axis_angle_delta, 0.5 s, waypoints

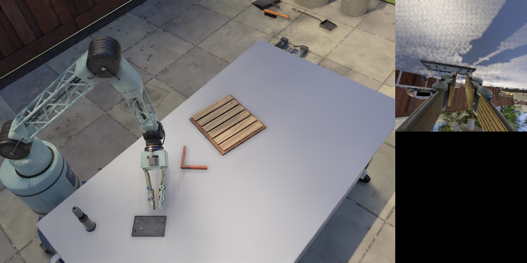R 540 -430 44, -27 -87 -42, 96 -30 0, 22. Base. Camera 623 -1182 1404, 13 61 -78, 94 -33 -10

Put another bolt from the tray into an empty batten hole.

position: -1.6 -4.7 -1.3; rotation: -0.05 0.01 1.00 2.0; gripper: 1.2
base: 0.0 0.0 0.0
